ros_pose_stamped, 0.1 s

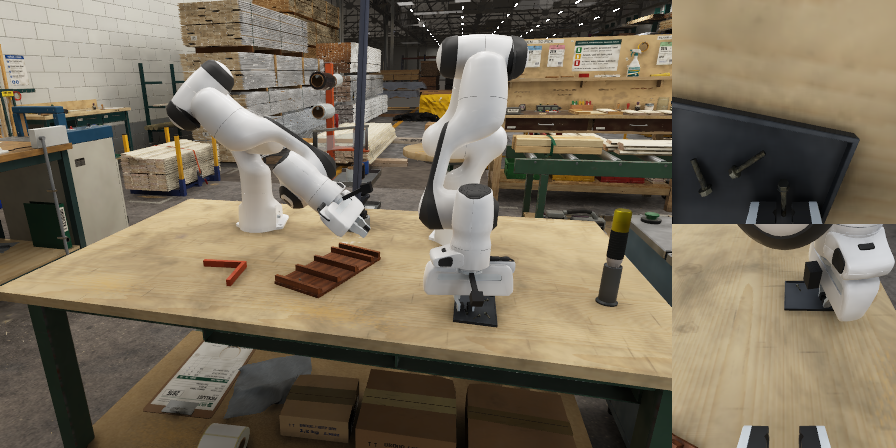R 454 120 154, 0 78 -63, 100 0 0, 18. L 548 383 16, 0 0 -100, 19 -98 0, 9. Camera 1548 340 538, -92 -25 -31, -25 97 -2
right_pose: {position: {x: 0.4541, y: 0.1198, z: 0.1542}, orientation: {x: -0.639, y: -0.637, z: -0.305, w: 0.304}}
right_gripper: {position: 0.0180}
left_pose: {position: {x: 0.5476, y: 0.3831, z: 0.0162}, orientation: {x: -0.996, y: -0.095, z: 0.000, w: 0.000}}
left_gripper: {position: 0.0093}

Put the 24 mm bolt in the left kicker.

left_pose: {position: {x: 0.5477, y: 0.3830, z: 0.0163}, orientation: {x: -0.995, y: -0.095, z: 0.000, w: 0.000}}
left_gripper: {position: 0.0003}
